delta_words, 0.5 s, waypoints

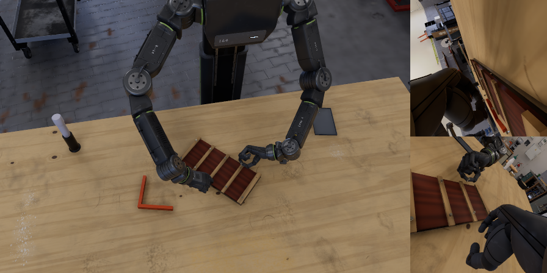R -8 1122 519, 0 100 0, 100 0 6, 12, tips 14 22 90, 14 56 92, 5 36 62, -8 34 55, -18 33 50. L 148 1148 623, -72 42 -55, 59 -4 -81, 0, tips 15 -33 90, 16 -43 91, 5 -36 59, -8 -35 52, -18 -33 47. Base. Camera 1200, 1 84 55, 100 -1 0

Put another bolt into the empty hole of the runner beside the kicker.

R right 1 up 1 tipaway 0t500500500i501501500m500500500r500500500l500500500 L left 4 down 20 tipnear 1t500499499i500501499m500500500r500500498l500500499
